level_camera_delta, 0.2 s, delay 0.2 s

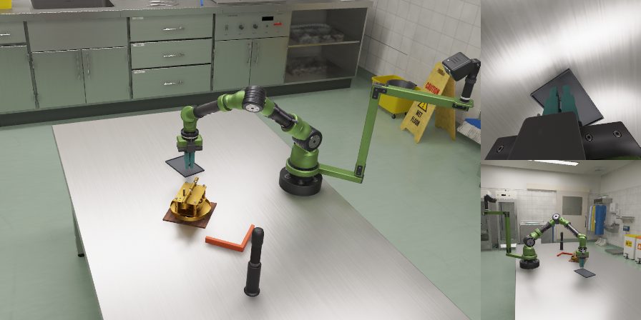R -136 1037 1757, 0 100 0, -97 0 -26, 8. Camera 1079, 3 50 87, 100 -7 0

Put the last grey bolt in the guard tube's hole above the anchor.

R514462461479510496498
